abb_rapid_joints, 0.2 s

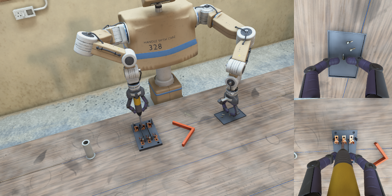R joints 117 35 -125 122 -62 7 88, 340 -257 155, 2 1 -100, 9 100 1, 26, tips 0 -22 146, 0 21 146. L joints 80 23 -102 74 -71 -5 154, 430 230 21, -1 0 -100, -98 -21 1, 14, tips 0 15 130, 0 -15 130. Torso joints 499. Base. Camera 1372 -416 1025, -78 16 -61, 29 95 -12
T_ROB_R: MoveAbsJ [117.1,34.6,-125.1,122.0,-61.9,6.7,88.0], vmax, fine, tool0;
T_ROB_R: g_MoveTo 25.9;
T_ROB_R: Set_thumb [0.0,-21.8,145.7];
T_ROB_R: Set_index [0.0,20.7,145.9];
T_ROB_L: MoveAbsJ [80.4,23.0,-102.5,74.3,-71.1,-4.9,153.8], vmax, fine, tool0;
T_ROB_L: g_MoveTo 14.1;
T_ROB_L: Set_thumb [0.0,15.3,130.0];
T_ROB_L: Set_index [0.0,-15.4,130.1];
Set_torso [499.1];
Set_base [0.0,0.0,0.0];

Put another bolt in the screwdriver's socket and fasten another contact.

T_ROB_R: MoveAbsJ [116.5,34.7,-125.2,121.3,-61.5,6.8,87.3], vmax, fine, tool0;
T_ROB_R: g_MoveTo 10.9;
T_ROB_R: Set_thumb [0.0,0.4,136.5];
T_ROB_R: Set_index [0.0,-12.3,128.9];
T_ROB_L: g_MoveTo 14.3;
T_ROB_L: Set_index [0.0,-15.4,129.5];
